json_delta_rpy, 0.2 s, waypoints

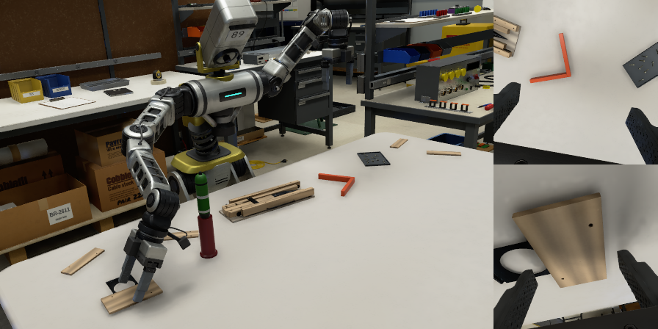R 505 -629 790, -4 -50 -86, 100 -9 1, 84. L 366 259 1104, 0 -1 -100, 0 100 -1, 110. Base. Camera 1396 -961 1398, -74 58 -34, 63 77 -7

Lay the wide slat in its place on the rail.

{"right": {"position": {"x": 0.6, "y": -0.8, "z": -8.0}}, "left": {"position": {"x": 0.1, "y": -0.2, "z": 0.1}}, "base": {"forward": -0.2, "left": 0.0, "turn_left": 0.0}}
